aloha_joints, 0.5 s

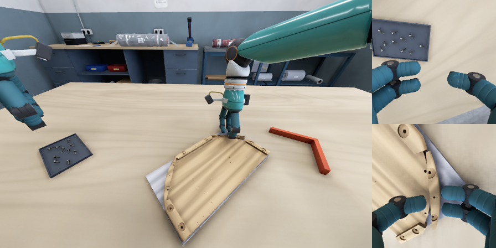R joints 80 27 -82 50 96 -84 37, 513 -118 21, -26 -1 -97, 97 1 -26, 17, tips 0 -17 129, 12 16 130, -12 16 131. L joints 41 69 -28 119 78 -101 108, 380 310 150, 0 0 -100, -54 -84 0, 30, tips 0 24 130, 12 -23 131, -12 -23 131. Torso joints 482. Base. Head 3 36. Camera 196 5 292, 81 4 -59, 5 -100 0
[0.724, 1.199, -0.495, 2.075, 1.362, -1.763, 1.877, 0.24, 0.000, 0.024, 0.130, 0.012, -0.023, 0.131, -0.012, -0.023, 0.131, 1.402, 0.463, -1.423, 0.871, 1.669, -1.458, 0.649, 0.13, 0.000, -0.017, 0.129, 0.012, 0.016, 0.130, -0.012, 0.016, 0.131, 0.482, 0.000, 0.000, 0.000, 0.051, 0.629]

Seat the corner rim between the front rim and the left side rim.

[0.724, 1.199, -0.494, 2.075, 1.362, -1.762, 1.876, 0.24, 0.000, 0.024, 0.130, 0.012, -0.023, 0.131, -0.012, -0.023, 0.131, 1.395, 0.435, -1.423, 0.819, 1.673, -1.467, 0.618, 0.13, 0.000, -0.017, 0.130, 0.012, 0.016, 0.131, -0.012, 0.016, 0.131, 0.482, 0.000, 0.000, 0.000, 0.049, 0.629]
